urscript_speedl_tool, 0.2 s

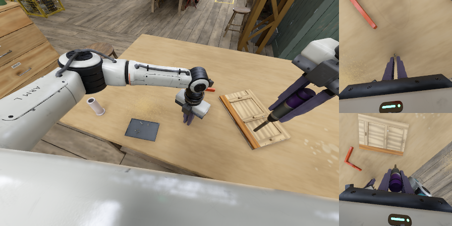R 310 283 188, 0 100 0, 29 0 -96, 29. L 87 514 289, 0 100 0, 77 0 -64, 10. Base. Camera 541, 0 84 55, 100 0 0

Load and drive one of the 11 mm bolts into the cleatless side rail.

speedl(in_tool([0.000, 0.000, 0.000, 0.00, 0.00, 0.00]), a=5) # right
rq_move(255) # right
speedl(in_tool([0.001, 0.000, 0.026, 0.00, 0.00, 0.00]), a=5) # left
rq_move(235) # left
set_base([0.000, 0.000, 0.00])
